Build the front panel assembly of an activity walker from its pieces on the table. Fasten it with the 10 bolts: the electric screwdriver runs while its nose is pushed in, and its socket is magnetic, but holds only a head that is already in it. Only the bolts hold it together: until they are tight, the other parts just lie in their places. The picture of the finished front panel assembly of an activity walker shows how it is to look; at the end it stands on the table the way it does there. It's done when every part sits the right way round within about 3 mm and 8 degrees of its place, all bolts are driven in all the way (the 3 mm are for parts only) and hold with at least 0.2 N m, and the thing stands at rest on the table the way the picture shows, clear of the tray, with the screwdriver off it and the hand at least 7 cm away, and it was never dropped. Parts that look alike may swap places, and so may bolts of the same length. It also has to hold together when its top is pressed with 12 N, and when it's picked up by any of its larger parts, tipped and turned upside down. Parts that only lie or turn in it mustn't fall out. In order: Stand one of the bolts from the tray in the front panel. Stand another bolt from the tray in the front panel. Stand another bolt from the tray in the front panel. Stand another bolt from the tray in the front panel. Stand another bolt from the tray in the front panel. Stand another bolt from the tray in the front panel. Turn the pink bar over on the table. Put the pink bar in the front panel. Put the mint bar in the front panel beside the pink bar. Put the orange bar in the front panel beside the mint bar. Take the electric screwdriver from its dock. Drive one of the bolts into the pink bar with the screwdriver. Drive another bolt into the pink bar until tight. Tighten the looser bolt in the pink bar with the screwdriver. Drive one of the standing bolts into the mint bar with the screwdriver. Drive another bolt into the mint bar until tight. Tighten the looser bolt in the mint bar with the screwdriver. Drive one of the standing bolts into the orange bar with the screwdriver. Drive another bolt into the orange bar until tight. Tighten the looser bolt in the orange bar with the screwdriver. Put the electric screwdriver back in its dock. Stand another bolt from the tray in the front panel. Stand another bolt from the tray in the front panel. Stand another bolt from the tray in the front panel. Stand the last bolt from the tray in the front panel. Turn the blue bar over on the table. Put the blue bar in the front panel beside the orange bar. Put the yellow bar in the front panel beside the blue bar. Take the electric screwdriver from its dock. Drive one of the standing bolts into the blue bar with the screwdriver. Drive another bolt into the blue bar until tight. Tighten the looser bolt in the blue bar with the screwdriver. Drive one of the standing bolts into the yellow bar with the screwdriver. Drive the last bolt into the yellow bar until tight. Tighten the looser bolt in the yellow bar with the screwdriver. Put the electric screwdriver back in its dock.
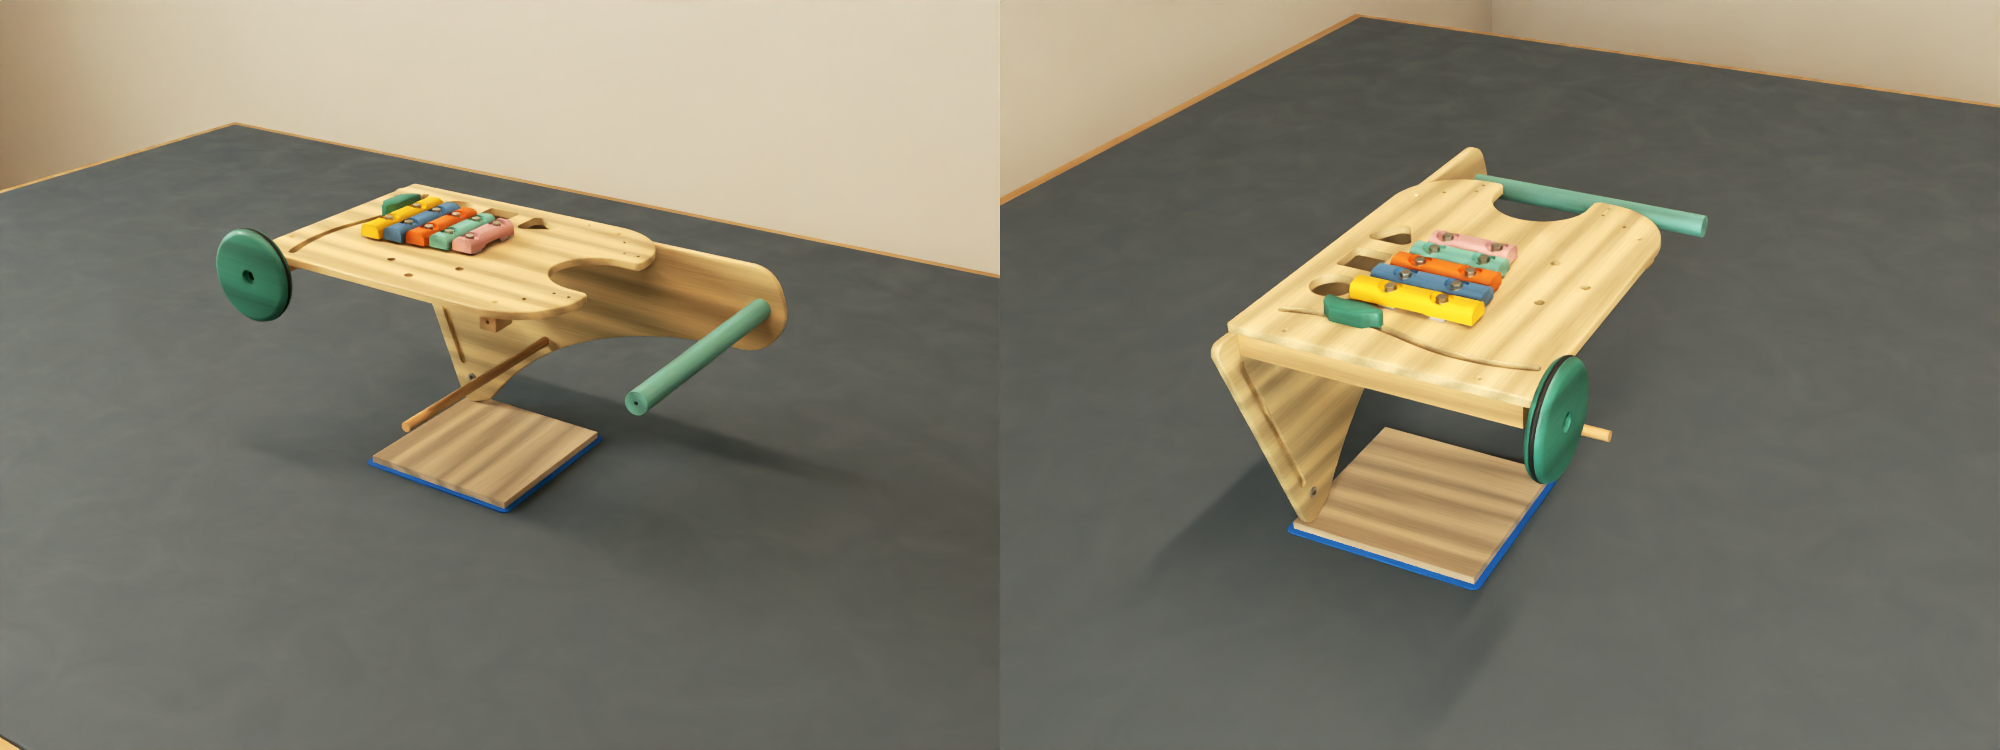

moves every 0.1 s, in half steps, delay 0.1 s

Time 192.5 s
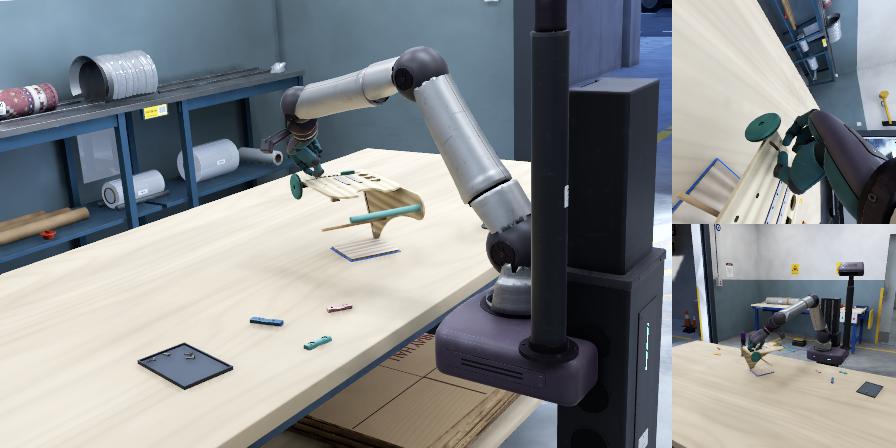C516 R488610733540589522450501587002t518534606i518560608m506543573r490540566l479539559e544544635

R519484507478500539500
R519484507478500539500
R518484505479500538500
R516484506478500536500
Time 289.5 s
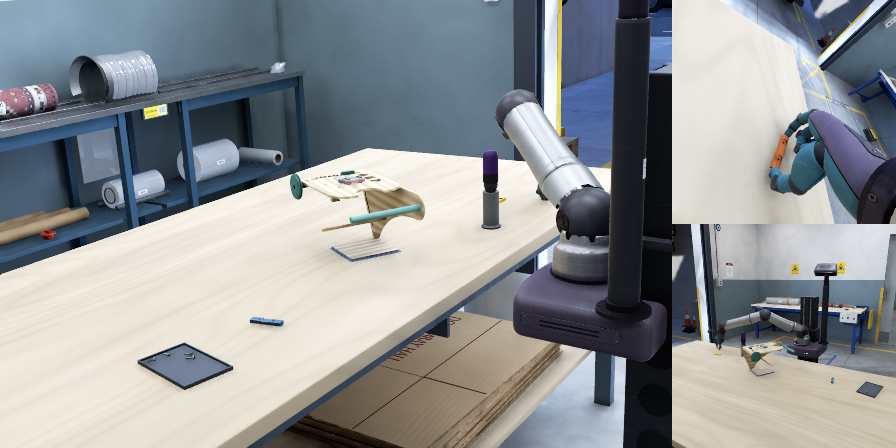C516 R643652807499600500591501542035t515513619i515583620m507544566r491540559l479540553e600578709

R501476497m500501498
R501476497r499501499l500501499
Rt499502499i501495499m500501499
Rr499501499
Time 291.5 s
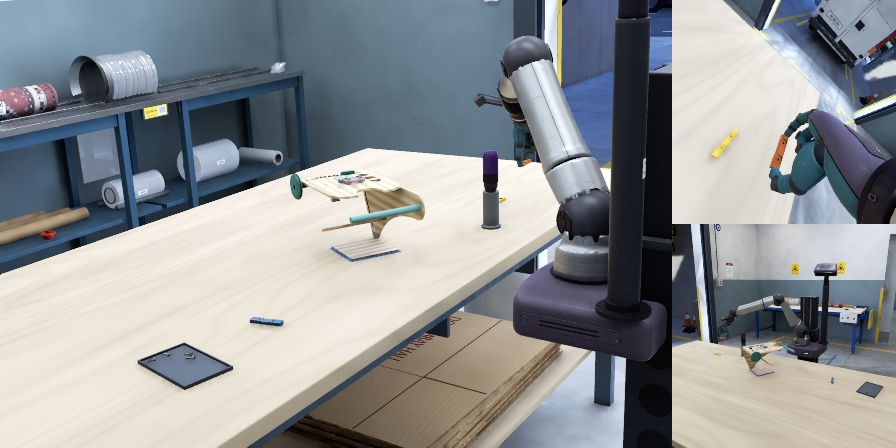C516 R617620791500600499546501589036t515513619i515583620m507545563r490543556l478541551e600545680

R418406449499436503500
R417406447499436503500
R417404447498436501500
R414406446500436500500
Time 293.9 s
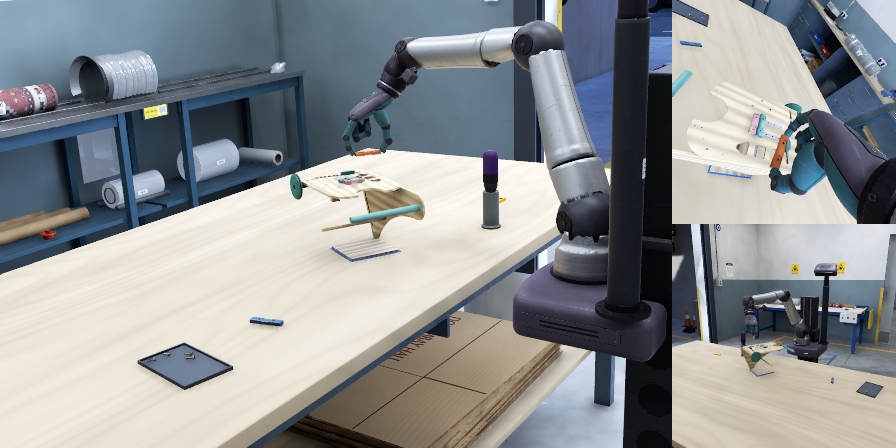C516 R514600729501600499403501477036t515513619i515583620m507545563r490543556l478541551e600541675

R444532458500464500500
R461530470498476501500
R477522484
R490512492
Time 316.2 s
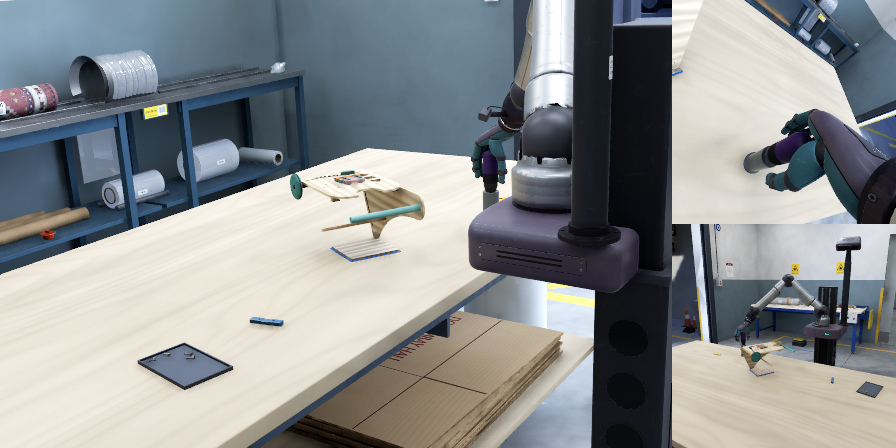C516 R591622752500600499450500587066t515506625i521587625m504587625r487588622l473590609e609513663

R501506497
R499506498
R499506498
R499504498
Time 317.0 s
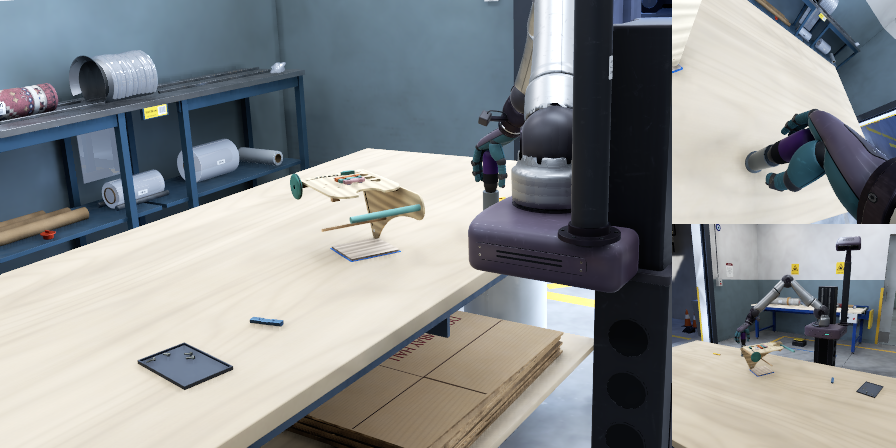C516 R591624752500600499450500587066t515506625i521587625m504587625r487588622l473590609e609514664

R501504497
R501504497
R501504497
R501506497
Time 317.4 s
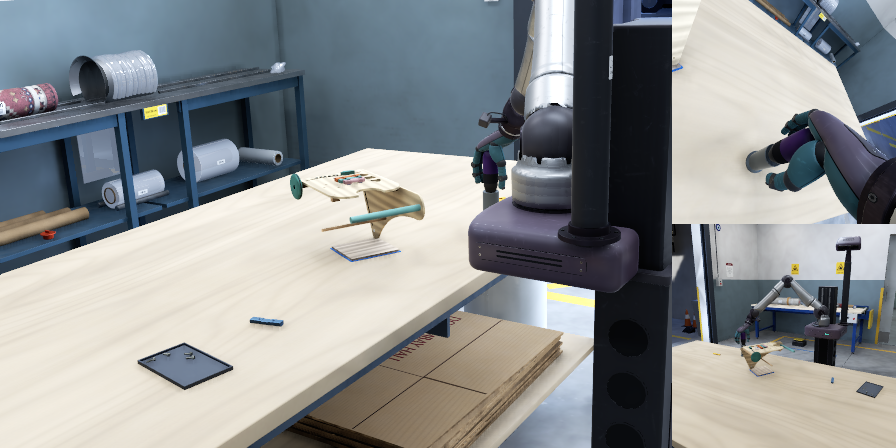C516 R591625752500600499450500587066t515506625i521587625m504587625r487588622l473590609e610514664

R501506497
R501506497
R501498497
hold
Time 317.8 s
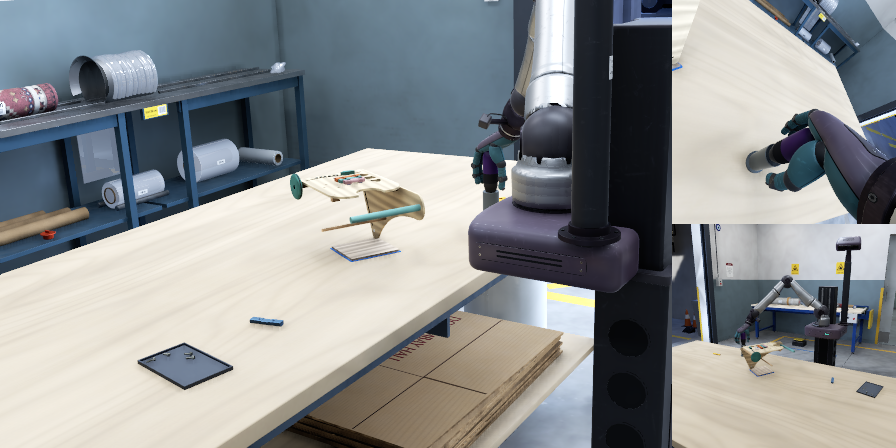C516 R591626752500600500450500587066t515506625i521587625m504587625r487588622l473590609e610515665

hold
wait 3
Rt500503500i500497500m500496500r500497500l500498500
Rt500504500i500495500m500495500r500495500l500496500
Rm500495500l500496500
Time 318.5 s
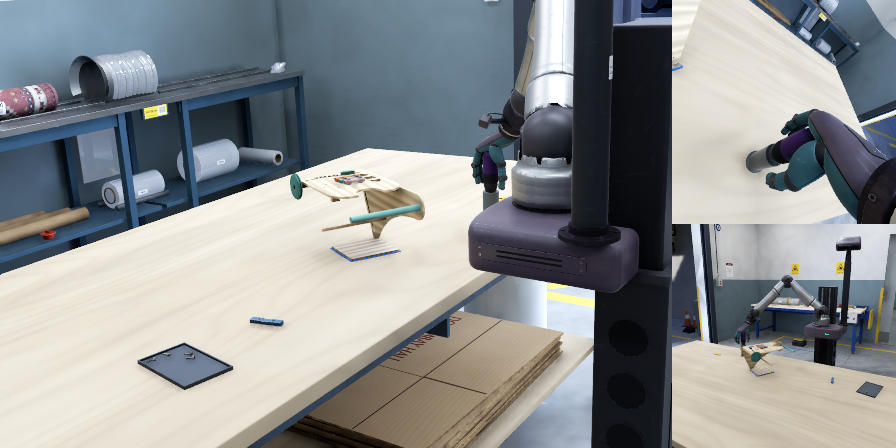C516 R591626752500600499450500587063t515507625i521586625m504586625r487587622l473588609e610515665

Rt500504500i500495500m500495500r500495500l500496500
Rt500504500i500495500m500495500r500495500l500495500
Rt500504500i500495500m500495500r500495500
Rt500504500i500495500m500495500r500495500l500496500
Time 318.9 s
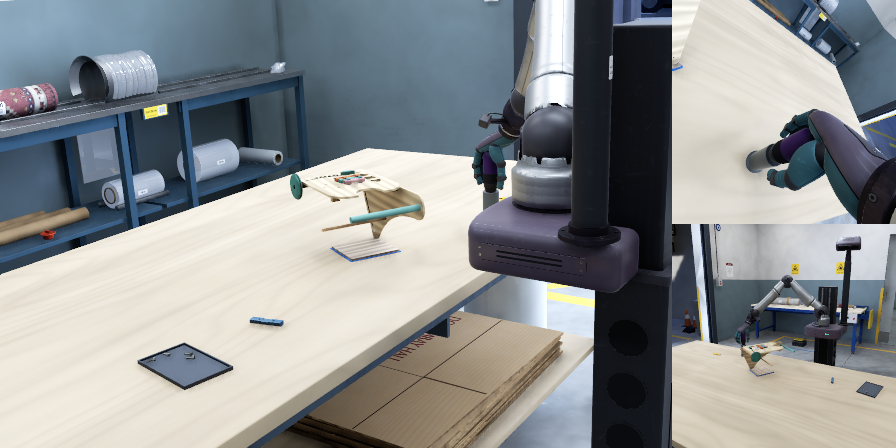C516 R591626752500600499450500587051t515513625i520579625m504578625r487580622l473581609e610515665

Rt500504500i501495500m500495500r500495500l500496500
Rt500504500i501495500m500495500r500495500l500496500
Rt500504500i500495500m500495500r500494500l500496500
Rt500505500i500495500m500495500r500494500l500496500
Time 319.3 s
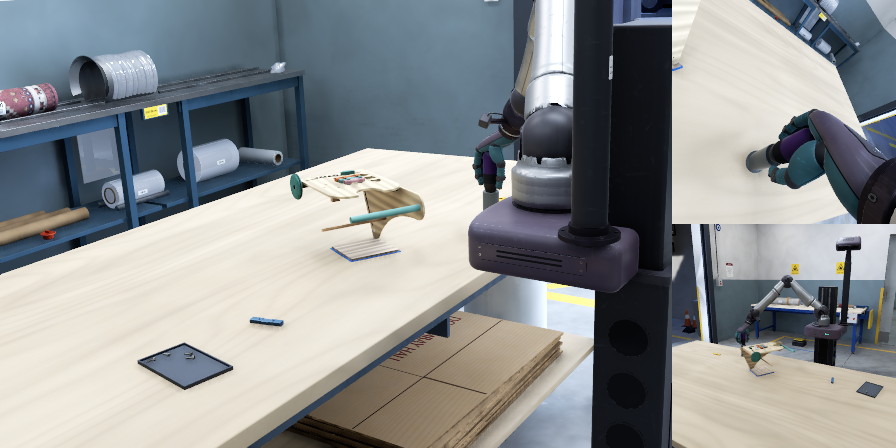C516 R591626752500600499450500587040t515517625i521573625m504572625r487573622l473576609e610515665

Rt500505500i500495500m500495500r500494500l500496500
Rt500505500i500495500m500495500r500494500l500496500
Rt500505500i500494500m500495500r500494500l500495500
Rt500505500i500499500m499500500r500494500l500495500
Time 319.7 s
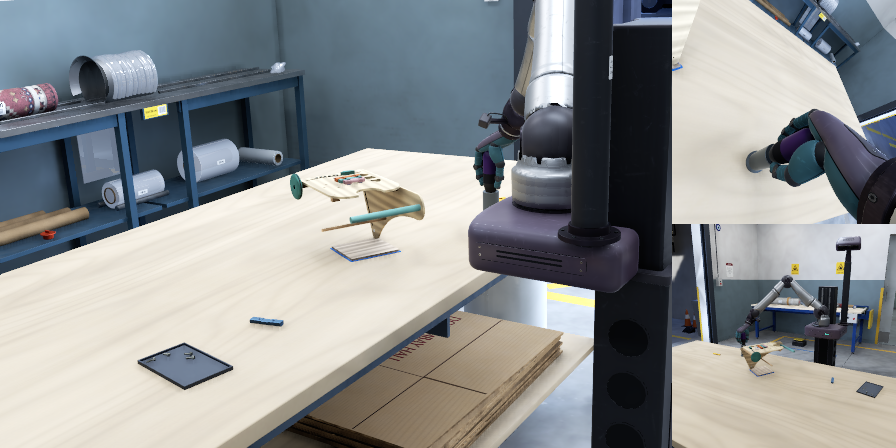C516 R591626752500600499450500587031t515522625i521568626m504567626r487566622l473571609e610515665

Rt500504499i500497499m500499499l500492500
Rt501518495i499490497m500495498
Rt502530489i499482494m501491496
Rt503535486i499479493m500489496
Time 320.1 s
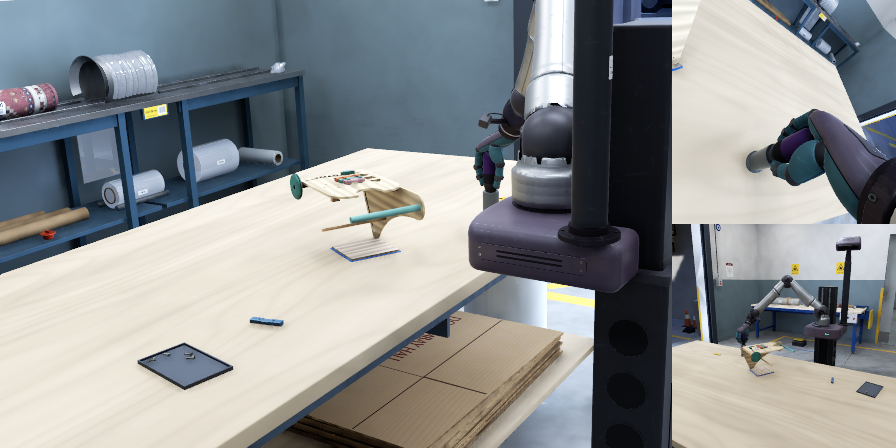C516 R591626752500600499450500587028t516525624i521568626m504567625r488562622l472564609e610515665

Rt503534487
Ri499478493m500489497r500499500l500499500
hold
Rm501489496
Rt503534486
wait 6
R499494498
R499474498
R499448496
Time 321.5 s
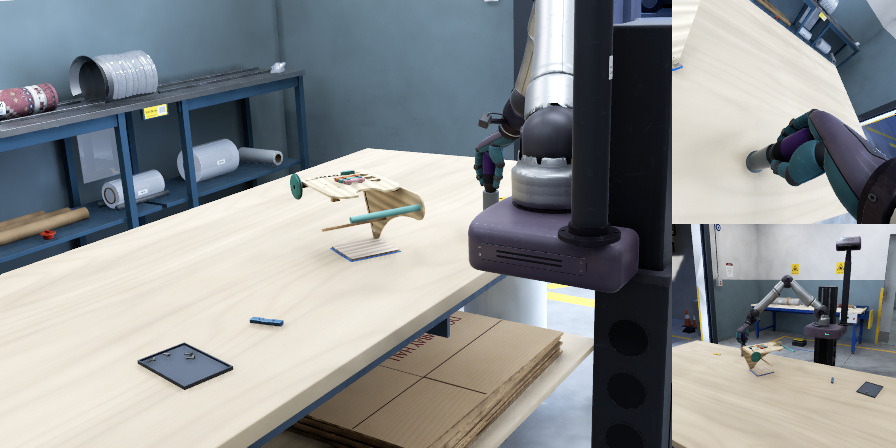C516 R591625752500600499450501587026t515526624i522567626m504566625r488561622l472562609e610514664

R499420496
R498406494
R499402496
R498406497
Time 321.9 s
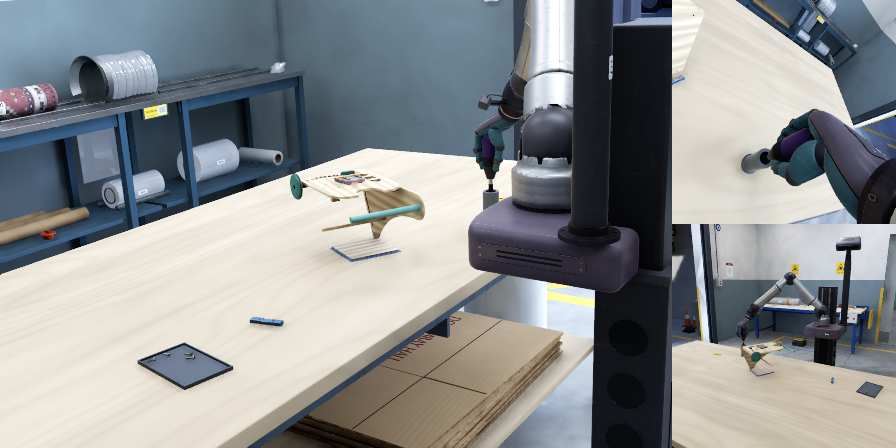C516 R591613752500600500450500587026t515526624i522567626m504566625r488561622l472562609e607509660

R501416497
R499432498
R502454499
R501474497
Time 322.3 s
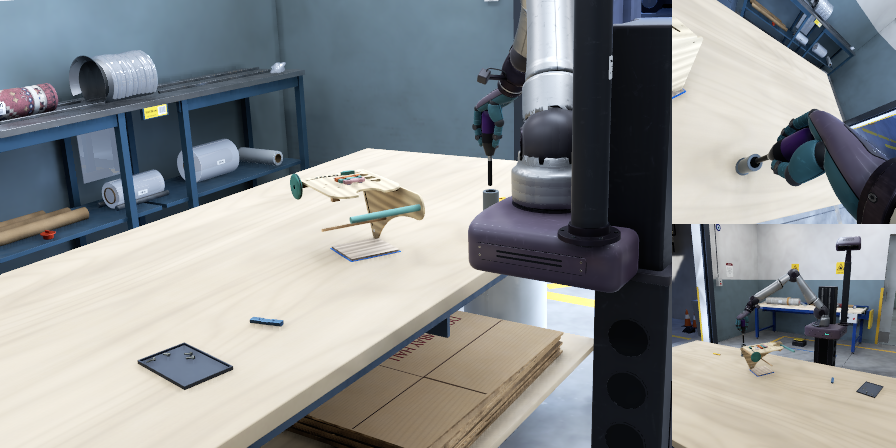C516 R591600752500600499450500587026t515526624i522567626m504566625r488561622l472562609e603503654

hold
hold
hold
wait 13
Ri498478492
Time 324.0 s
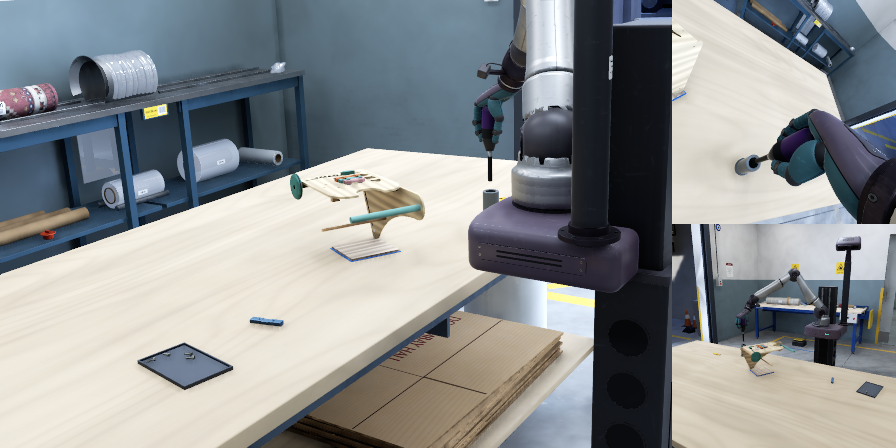C516 R591598752500600499450500587026t515526624i522567626m504566625r488561622l472562609e602502653

Rt503534487
Ri499478492
hold
hold
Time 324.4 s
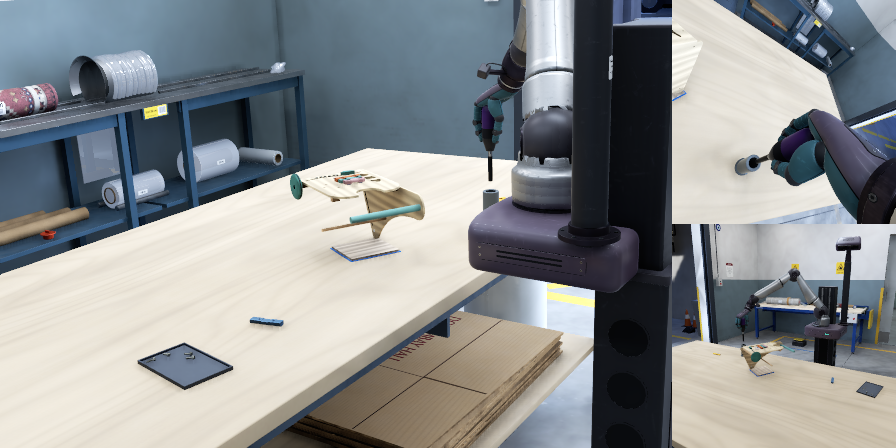C516 R591598752500600499450500587026t515526624i521567626m504566625r488561622l472562609e602502653

hold
hold
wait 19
R489486495t504534487
R470472491
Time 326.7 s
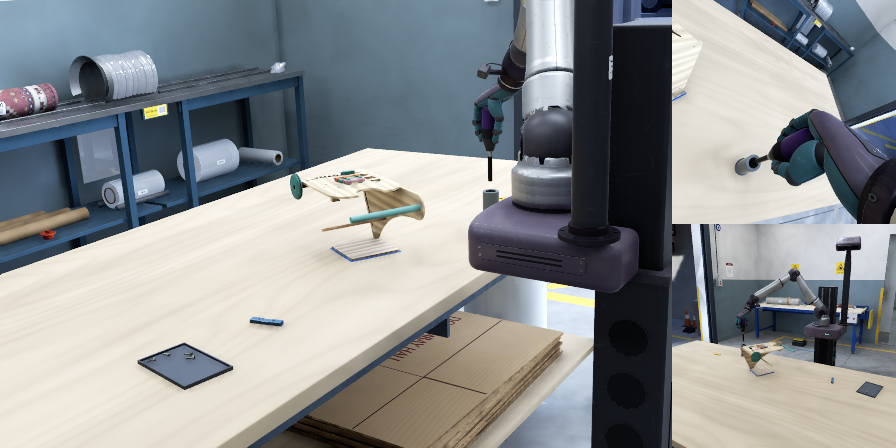C516 R591598752500600499450500587026t515526624i522567626m504566625r488561622l472562609e602502653

R440458485500498500500
R412450479
R390450474502496499500
R380450474502496499500m501489496
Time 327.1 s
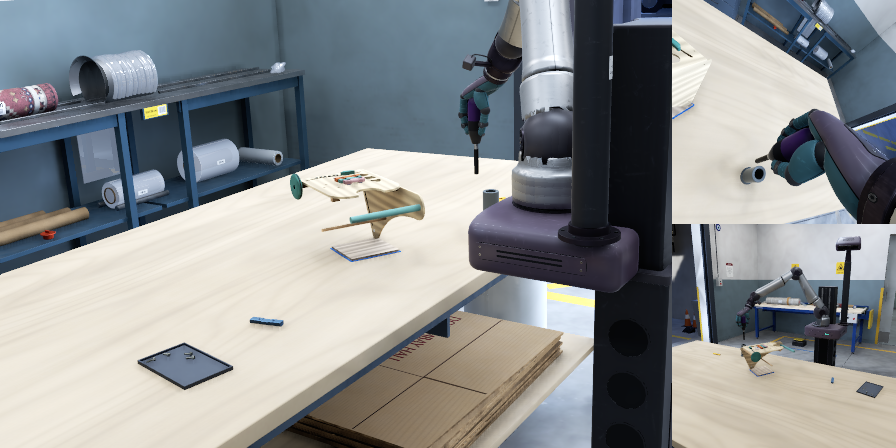C516 R580592750500600499449501586026t515526624i522567626m504566625r488561622l472562609e598500650

R377452473
R377452473500496500500
R376456476500496500500
R376456479501496502500
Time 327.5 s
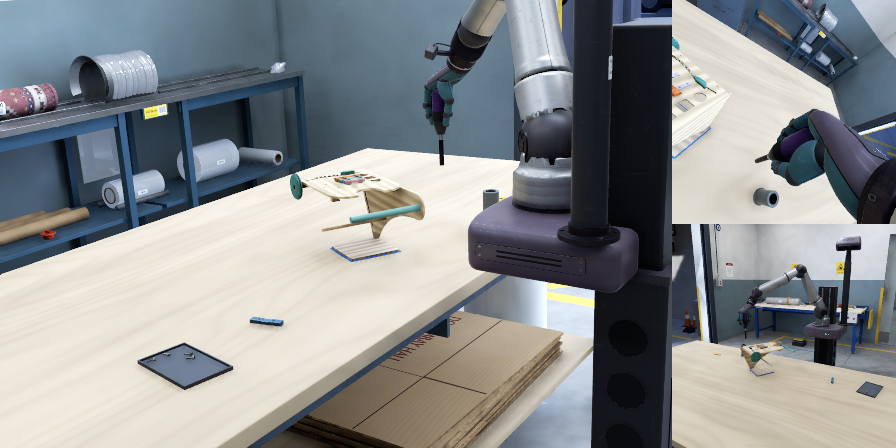C516 R556583745500600500447500585026t515526624i522567626m504566625r488561622l472562609e586496644

R374462480501496502500
R373466478
R374474476500496500500
R374482473500496500500
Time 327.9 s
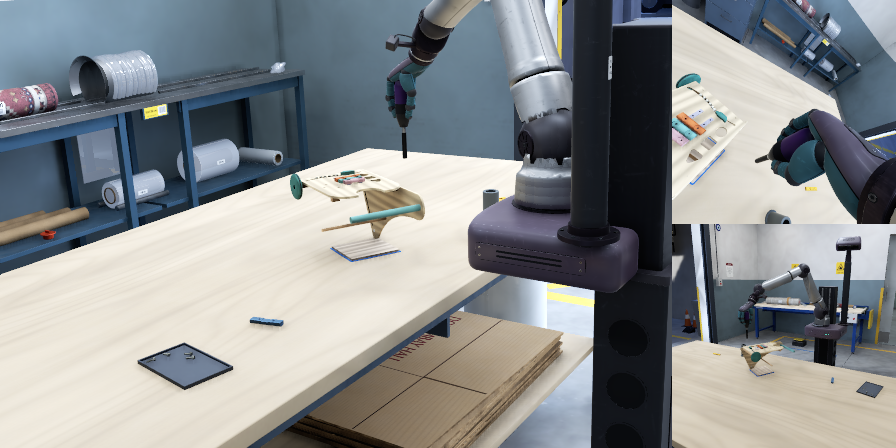C516 R537578743500600500446500584026t515526624i522567626m504566625r488561622l472562609e579496642

R373490471502496499500
R371496472502496499500
R373498474503496501500
R377500473501496502500
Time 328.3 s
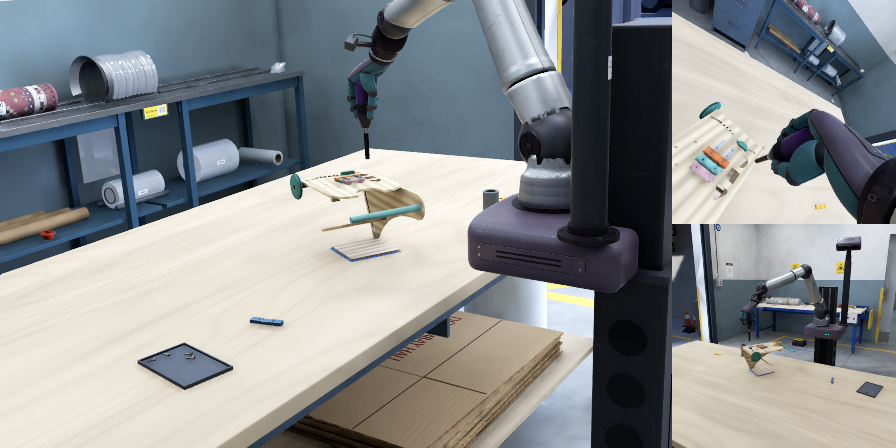C516 R512577738501600500443500582026t515526624i522567626m504566625r488561622l472562609e567498640

R384498473
R395498476500498500500
R415500480500498500500i498478492
R440506485
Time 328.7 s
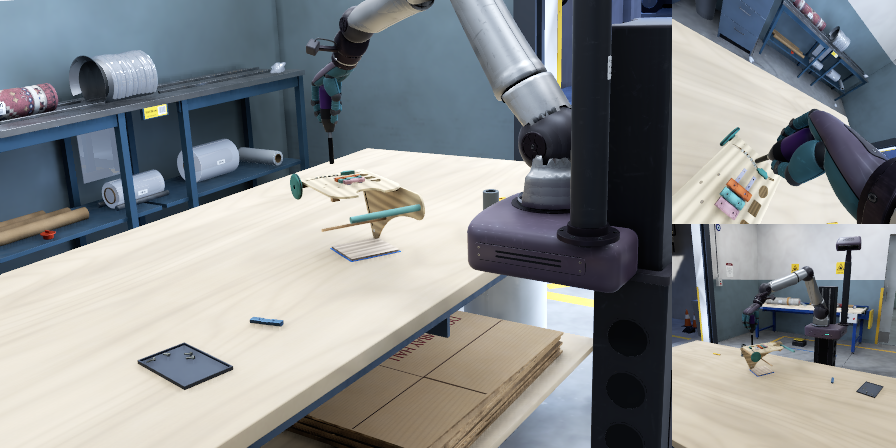C516 R493578734501600500442500582026t515526624i521567626m504566625r488561622l472562609e557502640

R463510491501498502500
R481508496t504534487
hold
hold
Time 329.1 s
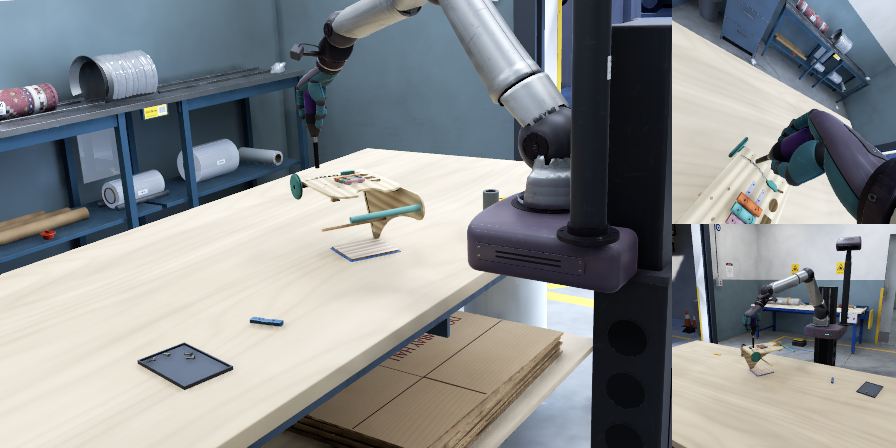C516 R487580733500600501441500581026t515526624i520567626m504566625r488561622l472562609e554504641

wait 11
R502498499
R501500497
R499504496
R501508494t503534487
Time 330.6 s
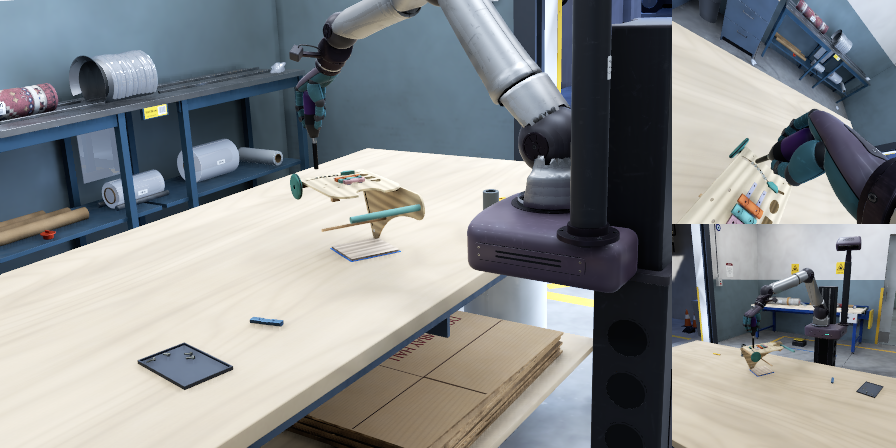C516 R487580733500600501441499581026t515526624i520567626m504566625r488561622l472562609e554504641

R502510496
R503512498
R501512497
R501512497
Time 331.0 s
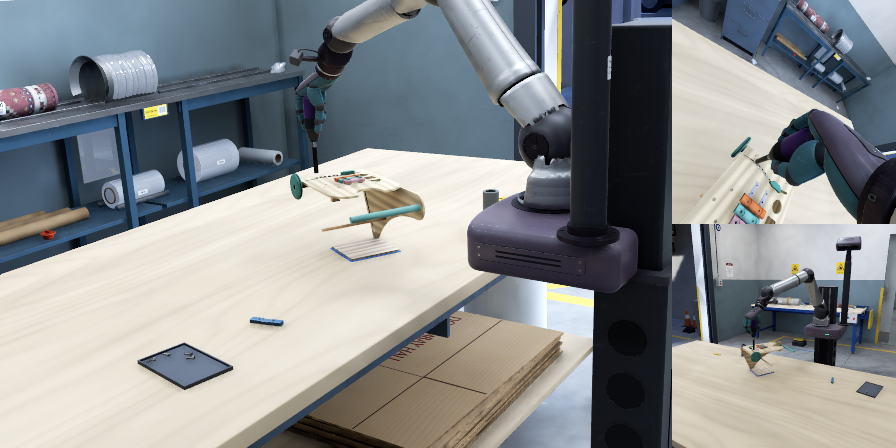C516 R487583732500600501441499581026t515526624i520567626m504566625r488561622l472562609e554505641

R501510497
R503508498
R504508499
R503508501
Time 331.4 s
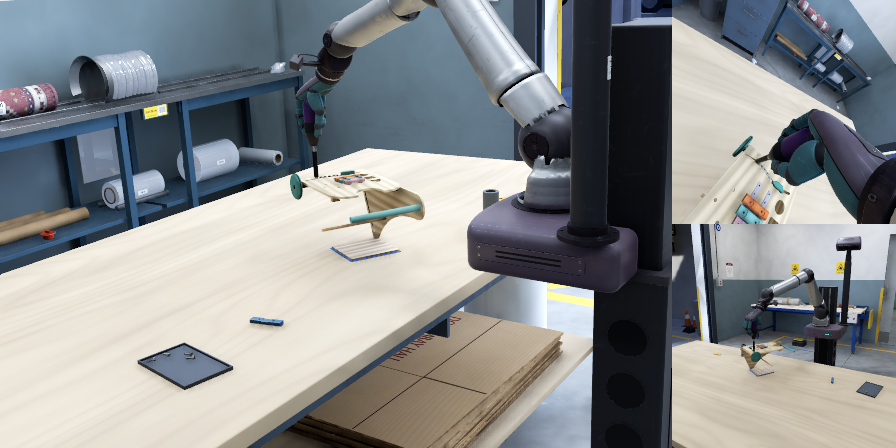C516 R487585732500600501441499581026t515526624i520567626m504566625r488561622l472562609e553505641

R503512501
R500512500
R502512499
R502512499
